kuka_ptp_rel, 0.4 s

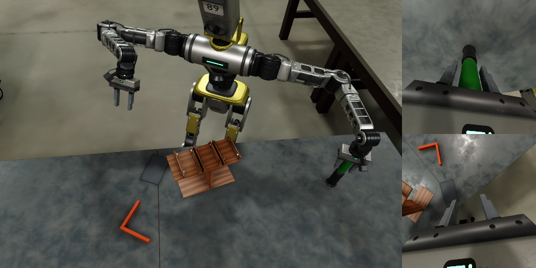R joints 112 75 -92 128 -94 87 53, 408 -290 1064, 42 0 -91, 0 -100 0, 50. L joints 112 108 -114 82 -96 86 -24, 241 646 891, 0 0 -100, 0 -100 0, 50. Torso joints 401. Base. Camera 1042 269 1880, -59 -20 -78, -36 93 3

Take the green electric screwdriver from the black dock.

L: PTP_REL {A1 -0.03, A2 -0.02, A3 -0.03, A4 -0.03, A5 0.14, A6 -0.02, A7 0.51}
L: GRIP(0.0)
